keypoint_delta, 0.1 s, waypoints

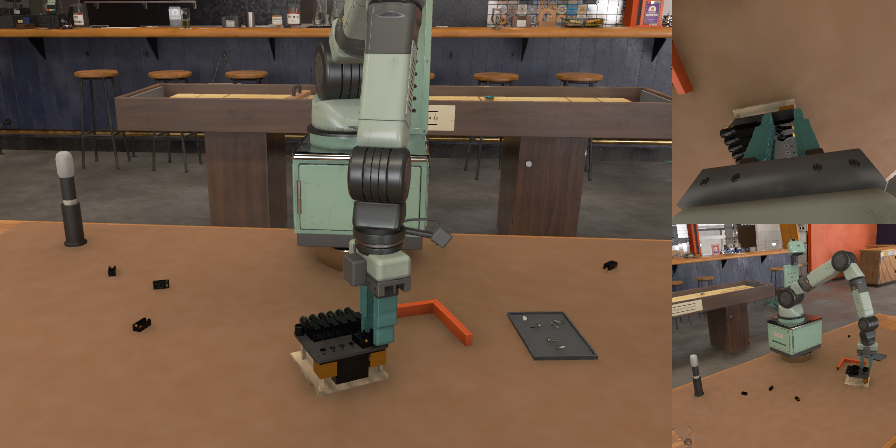R 57 432 822, 0 100 -1, 39 -1 -92, 28. Camera 502, 0 32 95, 100 0 0

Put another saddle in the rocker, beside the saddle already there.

R501501499492500516504500488
